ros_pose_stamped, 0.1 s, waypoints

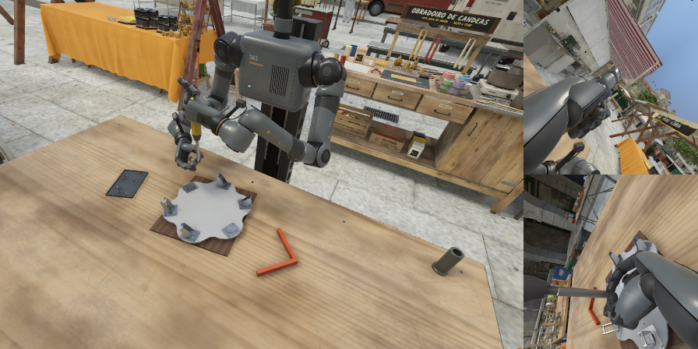R 480 -65 144, 7 100 6, 88 -4 -47, 0, tips 18 41 107, 24 53 109, 6 44 68, -13 41 61. L 436 -108 370, -69 -71 15, -72 68 -15, 0, tips 70 -93 79, 24 -38 72, 6 -37 70, -13 -34 66. Camera 1036 405 690, -72 -30 -63, -46 88 11
right_pose: {position: {x: 0.4801, y: -0.0650, z: 0.1437}, orientation: {x: -0.600, y: -0.332, z: -0.398, w: 0.609}}
right_gripper: {position: 0.0000}
right_thumb: {thumb_x: 0.0178, thumb_y: 0.0408, thumb_z: 0.1070}
right_index: {index_x: 0.0245, index_y: 0.0530, index_z: 0.1087}
right_middle: {middle_x: 0.0056, middle_y: 0.0442, middle_z: 0.0682}
right_ring: {ring_x: -0.0133, ring_y: 0.0413, ring_z: 0.0612}
left_pose: {position: {x: 0.4357, y: -0.1080, z: 0.3704}, orientation: {x: 0.207, y: -0.616, z: 0.345, w: 0.677}}
left_gripper: {position: 0.0000}
left_thumb: {thumb_x: 0.0698, thumb_y: -0.0933, thumb_z: 0.0794}
left_index: {index_x: 0.0242, index_y: -0.0384, index_z: 0.0715}
left_middle: {middle_x: 0.0056, middle_y: -0.0375, middle_z: 0.0703}
left_ring: {ring_x: -0.0125, ring_y: -0.0339, ring_z: 0.0660}

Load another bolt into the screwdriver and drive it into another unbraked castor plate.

right_pose: {position: {x: 0.4783, y: -0.0659, z: 0.1437}, orientation: {x: -0.604, y: -0.334, z: -0.391, w: 0.609}}
right_thumb: {thumb_x: 0.0197, thumb_y: 0.0454, thumb_z: 0.1049}
right_index: {index_x: 0.0244, index_y: 0.0496, index_z: 0.1067}
right_middle: {middle_x: 0.0056, middle_y: 0.0442, middle_z: 0.0683}
right_ring: {ring_x: -0.0134, ring_y: 0.0412, ring_z: 0.0604}
left_pose: {position: {x: 0.4352, y: -0.1086, z: 0.3726}, orientation: {x: 0.206, y: -0.615, z: 0.347, w: 0.678}}
left_thumb: {thumb_x: 0.0669, thumb_y: -0.0947, thumb_z: 0.0789}
left_index: {index_x: 0.0242, index_y: -0.0393, index_z: 0.0675}
left_middle: {middle_x: 0.0056, middle_y: -0.0399, middle_z: 0.0647}
left_ring: {ring_x: -0.0126, ring_y: -0.0372, ring_z: 0.0616}
